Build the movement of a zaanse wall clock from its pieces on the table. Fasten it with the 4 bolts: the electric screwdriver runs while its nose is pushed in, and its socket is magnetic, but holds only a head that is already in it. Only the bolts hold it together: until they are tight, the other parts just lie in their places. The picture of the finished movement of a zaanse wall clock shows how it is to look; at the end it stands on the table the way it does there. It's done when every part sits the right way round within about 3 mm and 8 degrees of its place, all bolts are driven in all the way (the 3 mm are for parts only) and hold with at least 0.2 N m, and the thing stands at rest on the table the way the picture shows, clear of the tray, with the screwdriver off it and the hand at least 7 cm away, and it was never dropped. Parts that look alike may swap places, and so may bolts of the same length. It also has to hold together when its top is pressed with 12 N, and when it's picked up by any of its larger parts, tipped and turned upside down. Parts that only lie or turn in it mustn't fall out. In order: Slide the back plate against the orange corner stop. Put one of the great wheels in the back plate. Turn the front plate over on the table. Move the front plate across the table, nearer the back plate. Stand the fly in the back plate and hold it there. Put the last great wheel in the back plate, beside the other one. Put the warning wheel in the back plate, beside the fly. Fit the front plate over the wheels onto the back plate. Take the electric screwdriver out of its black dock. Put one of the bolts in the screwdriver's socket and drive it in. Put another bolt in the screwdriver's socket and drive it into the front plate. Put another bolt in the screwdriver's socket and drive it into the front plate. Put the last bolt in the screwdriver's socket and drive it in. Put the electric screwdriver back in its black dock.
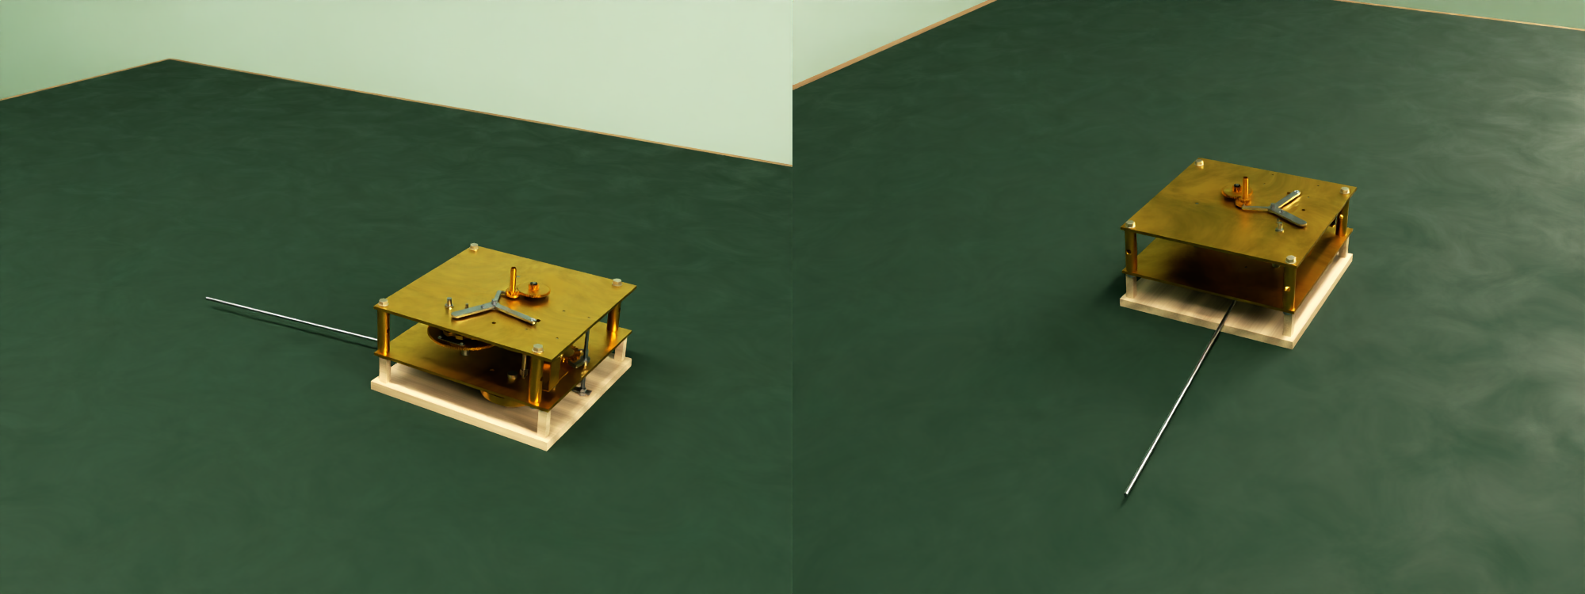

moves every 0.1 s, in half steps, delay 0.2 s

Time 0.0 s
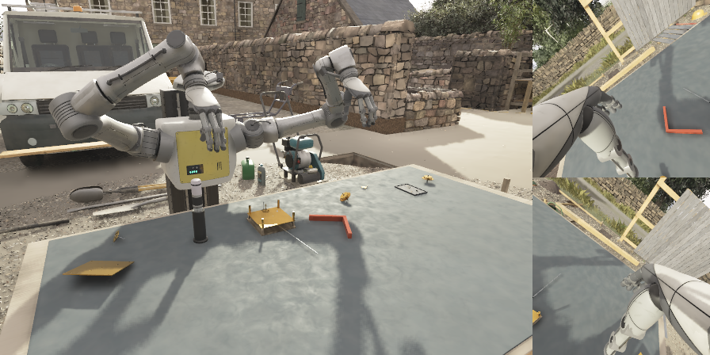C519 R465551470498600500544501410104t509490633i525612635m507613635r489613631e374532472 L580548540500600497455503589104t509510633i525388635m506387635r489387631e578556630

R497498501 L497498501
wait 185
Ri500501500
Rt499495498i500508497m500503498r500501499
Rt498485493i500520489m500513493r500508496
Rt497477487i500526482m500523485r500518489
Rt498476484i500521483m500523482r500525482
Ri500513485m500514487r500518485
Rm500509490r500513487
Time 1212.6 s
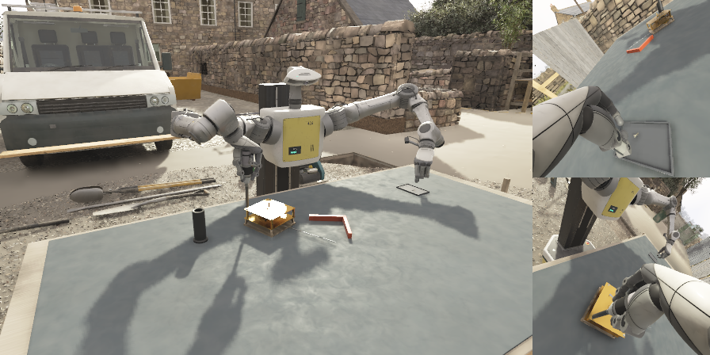C519 R487590514503599486574507566019t515528634i528564635m507563634r489547560e422555566 L664623584493599490544512589003t517463622i519436624m507453580r489456571e685543692

Rt490527491
Rt490527491
Rt490527491
Rt490527491
Rt490527491
Rt490527491
Rt490527491
Rt490527491
Rt490527491
Rt490527491
Rt490527491
Rt490527491
Rt490527491
Rt490527491
Rt490527491
Rt490527491
Rt490527491
Rt490527491
Rt490526491
Rt490526491
Rt490527491
Rt490527491m500494498
Rt490527491
Rt490527491
Rt490527491
Rt490527491
Rt490527491
Rt491527491
Rt491527491
Rt491527491
Rt491527491
Rt491527491
Rt491526491
Rt491526491
Rt491527491
Rt491527491
Rt491527491
Rt491527491
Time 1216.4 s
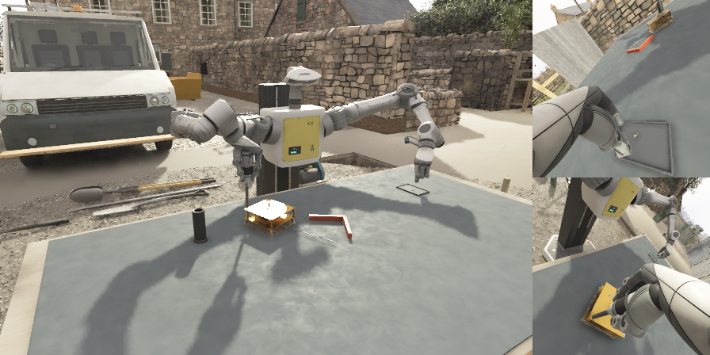C519 R487590514503599486574507566019t515527633i527564636m507562635r489547560e422555566 L664623584493599490544512589003t517463622i519436624m507453580r489456571e685543692

Rt491527491
Rt491526491
Rt491526491
Rt491527491
Rt491527491
Rt491527491
Rt491526491
Rt491526491
Rt491526491
Rt491527491
Rt491527491
Rt491527491
Rt491526491
Rt491526491
Rt491526491
Rt491527491
Rt491527491
Rt491526491
Rt491526491
Rt491526491
Rt491526491
Rt491526491
Rt491526491
Rt491526491
Rt491526491
Rt491526491
Rt491526491
Rt491526491m499494497
Rt491526491
Rt491526491
Rt491526491
Rt491526491
Rt491526491
Rt491526491
Rt491526491
Rt491526491
Rt491526491
Rt491526491
Rt491526491
Rt491526491
Rt491526491
Rt491526491
Rt491526491
Rt491526491
Rt491526491
Rt491526491
Rt491526491
Rt491526491
Rt491526491
Rt491526491
Rt491526491
Rt491526491m500493497
Rt491526491
Rt491526491 L499502502
Rt491526491m500494497 L498508503
Rt491526491 L495516504
Rt491526491 L492528504500498500500
Rt491526491 L489536505
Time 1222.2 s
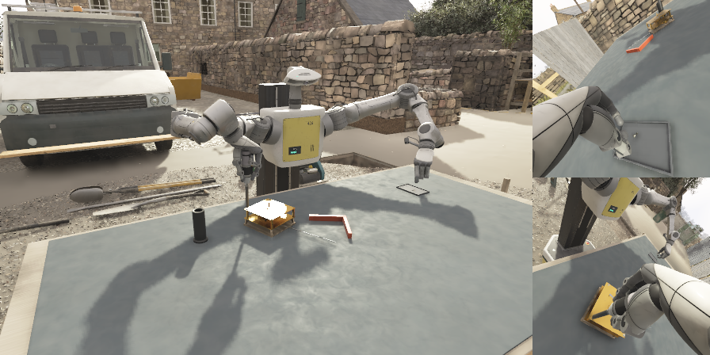C519 R487590514503599486574507566019t515527633i527564636m507562634r489547560e422555566 L664624584493599490544512589003t517463622i519436624m507453580r489456571e685544691

Rt491526491 L491532506
Rt491526491 L495522504
Rt491526491 L498512503
Rt491526491 L501506503
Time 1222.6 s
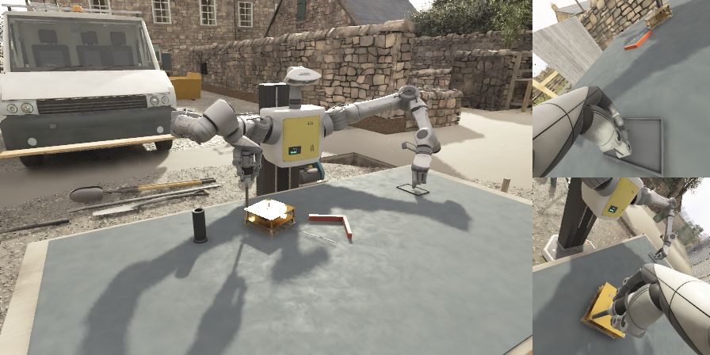C519 R487590514503599486574507566020t515527633i527564636m507562634r489547560e422555566 L663630585493599490543512590003t517463622i519436624m507453580r489456571e686546690

Rt491526491
Rt491526491
Rt491526491
Rt491526491
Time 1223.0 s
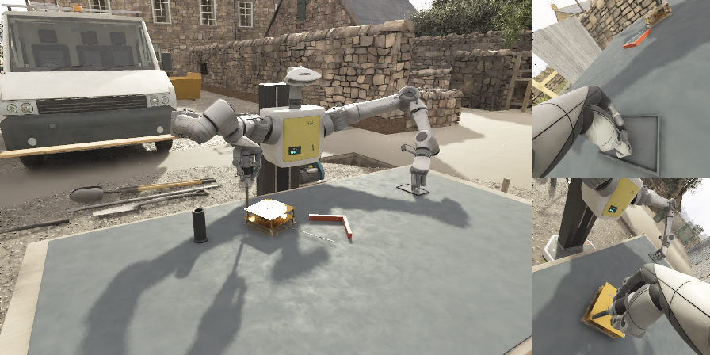C519 R487590514503599486574507566020t515527633i527564636m507562634r489547560e422555566 L663632585494599490543512590003t517463622i519436624m507453580r489456571e686547690

Rt491526491
Rt491526491
Rt491526491
Rt491526491 L499502502
Rt491526492 L499504502
Rt491526492 L501504503
Rt491526491 L501502503
Rt491526491 L501502503
Rt491526491
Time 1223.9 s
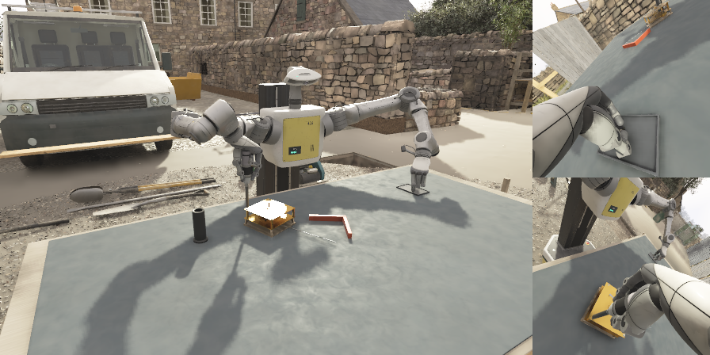C519 R487590514503599486574507566020t515527634i527564636m507562634r489547560e422555566 L662633585493599490543512590003t517463622i519436624m507453580r489456571e686547689

Rt491526492
Rt491526492 Li500499500
Rt491526492
Rt491526491 Lt500501501
Rt491527491
Rt491526491 Lt500499501i500503500
Rt491526492 Lt500496501i500505500
Rt491526492 Lt501496500
Rt491526492 L500498500t501495500i501505500
Rt491526491 Lt501495500i501505500
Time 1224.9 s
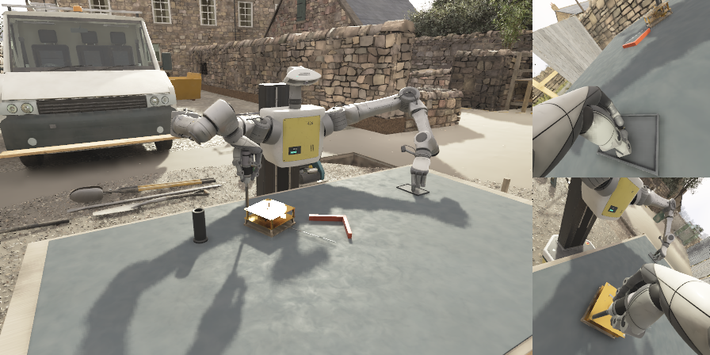C519 R487590514503599486574507566020t515527634i527564636m507562634r489547560e422555566 L663633585494599490543512590000t518462622i519437624m507453580r489456571e686548690

Rt491527491 L501502503i501505500
Rt491526492 Lt500499500i500502499
Rt491526492 Lt500495498i500505497m500500498r500500498
Rt491526492 Lm500500496r500500497
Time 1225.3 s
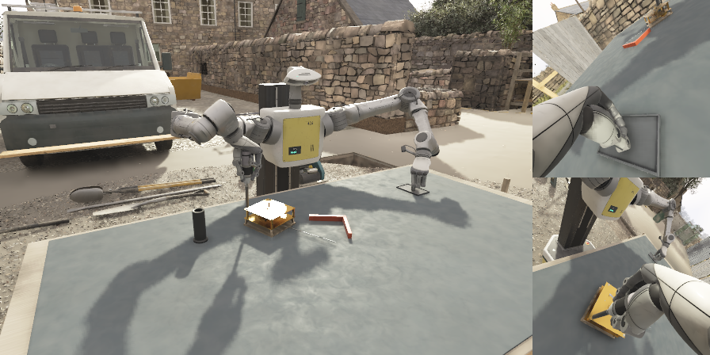C519 R487590514503599486574507566020t515527634i527564636m507562634r489547560e422555566 L663633585494599490543512590000t519456622i520442624m507453580r489456571e686548689

Rt491526492 Li501505498r500500497
Rt491526491 Lm500500496r500500497
Rt491527491 Lt500495498m500500497r500500497
Rt491526491 Lt500495498m500500497r500500497
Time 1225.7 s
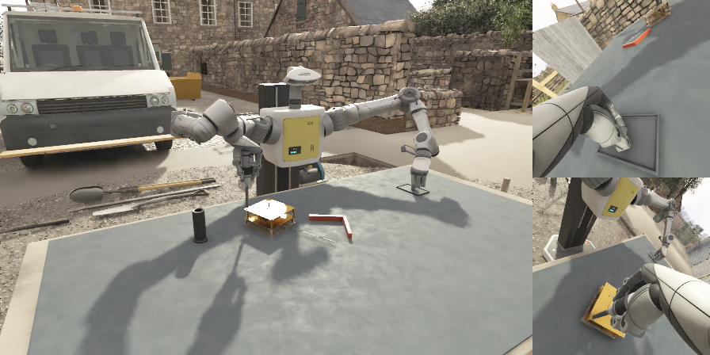C519 R487590514503599486574507566020t515527634i527564636m507562634r489547560e422555566 L663633585493599490543512590000t519456622i520444623m507453577r489456569e686548689

Rt491526492 Lt500495498m500500497r500500497
Rt491526492 Lt500495498r500499498
Rt491526492 Lt500495498m500499498r500499498
Rt491526491 Lt500495498r500499499
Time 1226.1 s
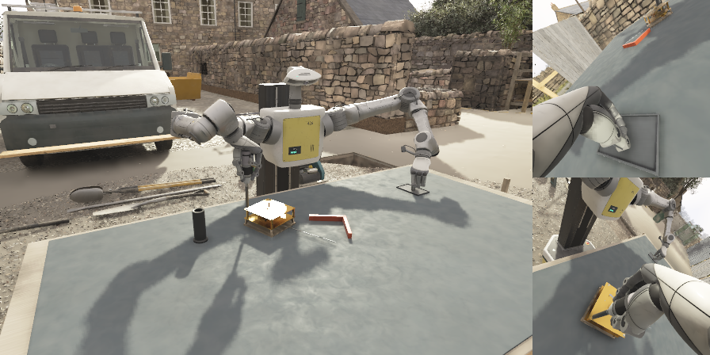C519 R487590514503599486574507566020t515527634i527564636m507562634r489547560e422555566 L663633585494599490543512590000t519456622i520444623m507453572r489456564e686548689

Rt491526491 L499500502t500495498
Rt491526491 L499496502t500495498
Rt491526492 L499492502t500495498
Rt491526492 L501486503t500494498
Rt491526492 L502482501t501493497m500500499r500499499
Rt491526491 L502480501t501493497i501506497m500500498r500499498
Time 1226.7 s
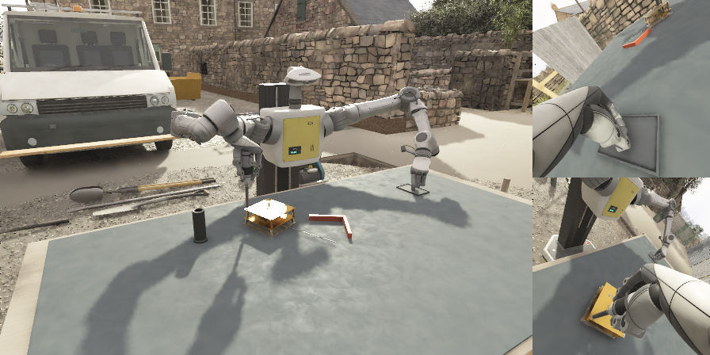C519 R487590514503599486574507566020t515527634i527564636m507562634r489547560e422555566 L662633585494599490543512590000t519456622i520444623m507452571r489455563e686547690

Rt491526491 L500480500t501493497
Rt491526491m500494498 L499480502t501493497m500499498r500499498
Rt491526492 L501482503500504500500t500493497
Rt491526492 L501484503501512498500t500493497
